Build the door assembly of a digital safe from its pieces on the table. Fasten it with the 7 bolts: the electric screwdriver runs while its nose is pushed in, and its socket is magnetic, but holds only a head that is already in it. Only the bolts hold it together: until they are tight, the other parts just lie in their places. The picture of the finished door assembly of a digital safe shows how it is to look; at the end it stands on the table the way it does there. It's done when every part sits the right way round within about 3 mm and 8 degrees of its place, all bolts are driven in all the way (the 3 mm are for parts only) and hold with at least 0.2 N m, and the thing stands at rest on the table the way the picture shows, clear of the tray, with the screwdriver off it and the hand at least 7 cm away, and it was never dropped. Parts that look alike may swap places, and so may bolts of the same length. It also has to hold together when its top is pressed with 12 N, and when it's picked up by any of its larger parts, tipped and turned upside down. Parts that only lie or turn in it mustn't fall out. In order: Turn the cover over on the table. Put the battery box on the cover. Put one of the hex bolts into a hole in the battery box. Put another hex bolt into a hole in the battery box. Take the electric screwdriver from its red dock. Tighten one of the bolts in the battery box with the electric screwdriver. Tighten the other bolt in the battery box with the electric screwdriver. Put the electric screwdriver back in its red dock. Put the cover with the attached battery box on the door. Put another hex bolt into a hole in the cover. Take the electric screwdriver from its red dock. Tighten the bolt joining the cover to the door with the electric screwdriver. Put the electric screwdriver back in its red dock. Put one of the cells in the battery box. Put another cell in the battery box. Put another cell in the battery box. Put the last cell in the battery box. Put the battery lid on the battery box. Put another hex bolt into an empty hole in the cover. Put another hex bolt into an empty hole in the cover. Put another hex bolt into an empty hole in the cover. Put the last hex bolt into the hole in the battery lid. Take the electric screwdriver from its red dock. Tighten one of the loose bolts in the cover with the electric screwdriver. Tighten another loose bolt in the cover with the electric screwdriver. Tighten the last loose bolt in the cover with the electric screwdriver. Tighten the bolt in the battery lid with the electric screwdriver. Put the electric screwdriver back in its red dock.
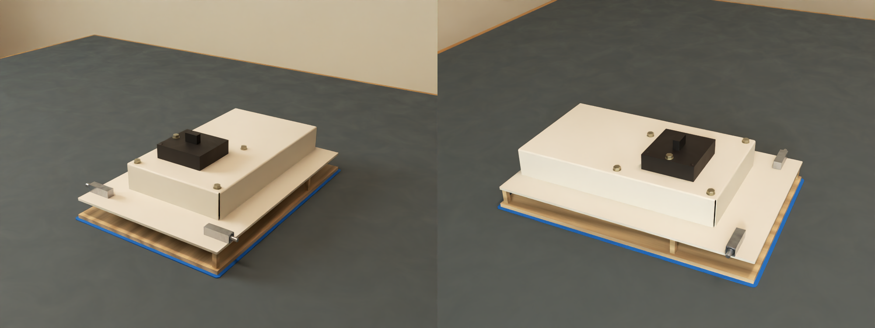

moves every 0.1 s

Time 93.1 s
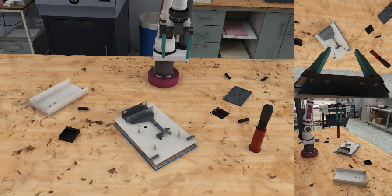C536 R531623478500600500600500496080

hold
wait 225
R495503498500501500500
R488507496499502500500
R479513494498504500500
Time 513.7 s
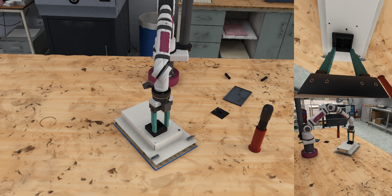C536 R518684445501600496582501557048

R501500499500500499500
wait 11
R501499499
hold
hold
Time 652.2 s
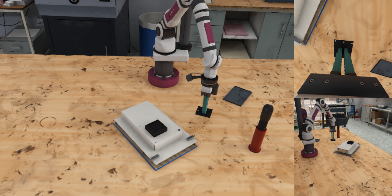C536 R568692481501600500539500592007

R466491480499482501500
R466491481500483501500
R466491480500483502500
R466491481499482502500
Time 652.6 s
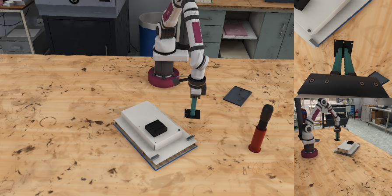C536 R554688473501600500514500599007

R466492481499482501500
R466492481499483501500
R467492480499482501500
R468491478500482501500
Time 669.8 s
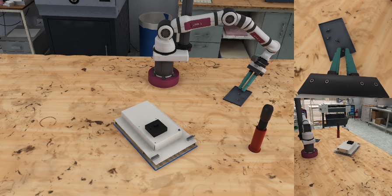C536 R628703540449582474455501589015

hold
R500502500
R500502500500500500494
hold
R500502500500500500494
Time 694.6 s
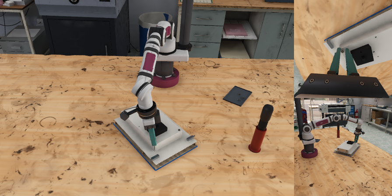C536 R512688432517598503495498600016

R500488499
R504483502500501500500
R512484506502503500500
R523490512504505501500
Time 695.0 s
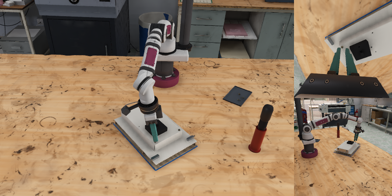C536 R514683433517598504497497600015

R533497519506507502500
R540502523507509502500
R543504526508510502500
R543504527509510503500
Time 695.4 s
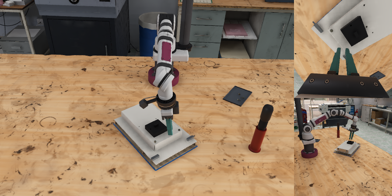C536 R530683442515598511509488599015

R542505529509511503500
R541505530509511503504
R540504531509511504500
R539504532509512504500
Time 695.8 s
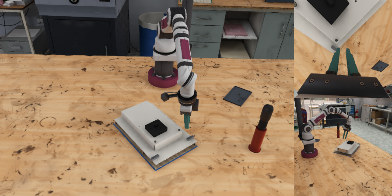C536 R548685454512597520526477594019

R538505532509512504500
R537505532509512505500
R537505532509513506500
R537505533509513506500
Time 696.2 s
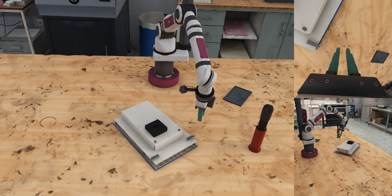C536 R564687467508595530545470584019

R537505535509514507500
R536505536509514508500
R536504536508514508500
R536505536508515508500
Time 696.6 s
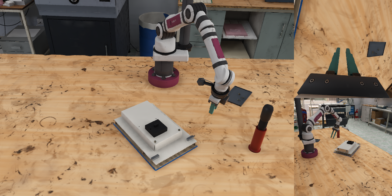C536 R579689482504592540564467569019

R535506535508515508500
R534506535507515509500
R533505535506515509500
R533505535506514509500
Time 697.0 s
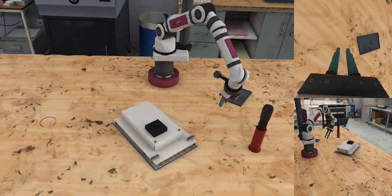C536 R594692496502588547582472550019

R532505535505514510500
R532505535505515510500
R532504534504515510500
R532505534504515510500
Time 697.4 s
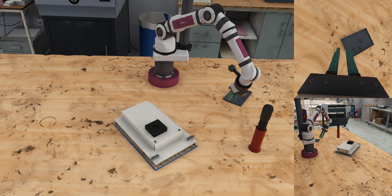C536 R607694511498585553594483530019

R533506535503515510500
R530506533502513509500
R525505529502511508500
R519504522502509506500
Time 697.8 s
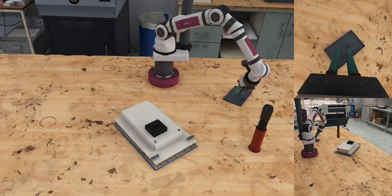C536 R618696523496583556599495514019

R513502514501506504500
R508501508500504502500
R504501503
R502501501
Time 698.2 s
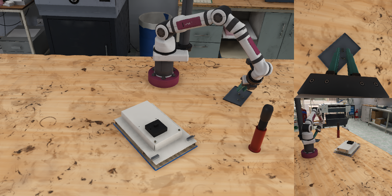C536 R623697529496582557600501506019

hold
hold
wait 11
R500502501500500500495
R499506502
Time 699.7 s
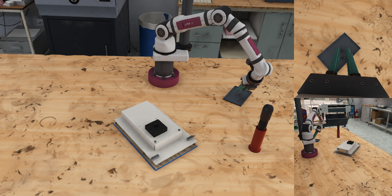C536 R623697529496582557600501505019

R499509502
R499509502
R500508502
R499507502
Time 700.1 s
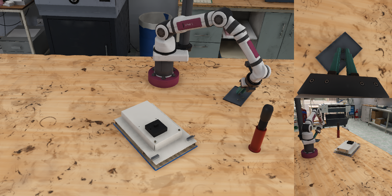C536 R623701530496582557600501505014

R499506501
R500505500
R500503500
R500502500
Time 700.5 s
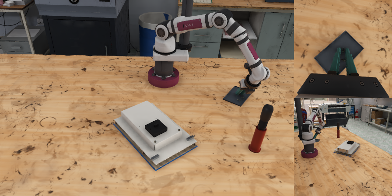C536 R622703530496582557600501505014

hold
hold
R500501500500500500494
hold
R500501500500500500494
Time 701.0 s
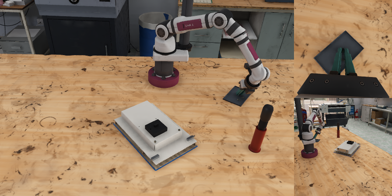C536 R622704530496582557600500505009

R500501500500500500497
hold
R500501500500500500497
R500501500500500500497
R500501500500500500497
R500501500500500500497
R500501500500500500497
R500501500500500500497
R500501500500500500497
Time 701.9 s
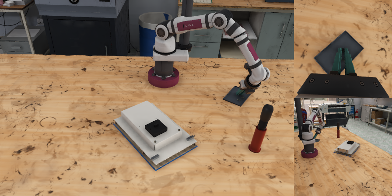C536 R622704530497582558600500505008

R500500500499500500497
R500495500499500500497
R501490501500501500500
R502490504501504500497
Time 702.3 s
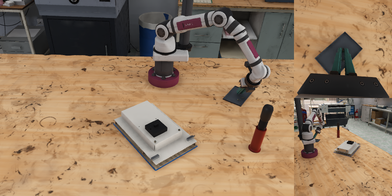C536 R623701530497582557600500504008

R504495508500507500497
R504500507500506500497
R502505505500504500500
R501507502
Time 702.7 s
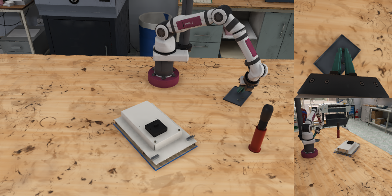C536 R624702533502582557600500496008

R500507500500501500500
R500505500
R500503500500500500514
R500501500500500500506
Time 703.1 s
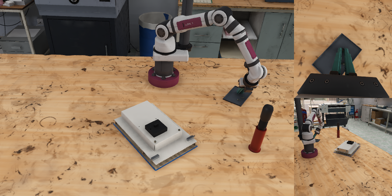C536 R624704533502582557600501496011

hold
hold
hold
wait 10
R500495500
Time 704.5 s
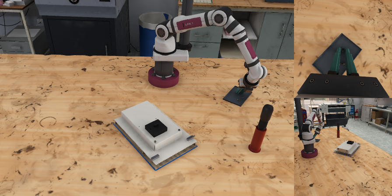C536 R624703533502582557600500496014

R500488500501500500505
R500487499505500500500
R500492499511500500500
R500496499515500499500
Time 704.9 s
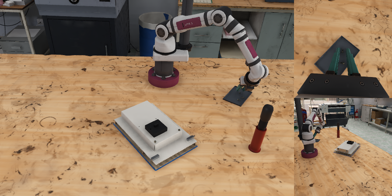C536 R624699533502579561600500496019

R501498499517500499500
R501498499518500499500
R500498498518500499500
R500498498517500500500
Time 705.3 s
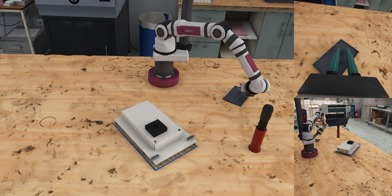C536 R624698532503559581600500496019

R500498498516500500500
R500498498513500499500
R499499499509500499500
R499500500505501500500
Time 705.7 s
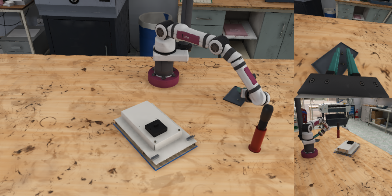C536 R624697532503543590600500497019

R500500500502501500500
hold
hold
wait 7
R500502501500500500495
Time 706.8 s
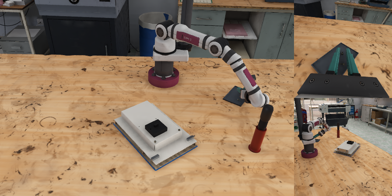C536 R624697532504541591600500496019

R499505503
R499508504500501500500
R500508503
R500507502
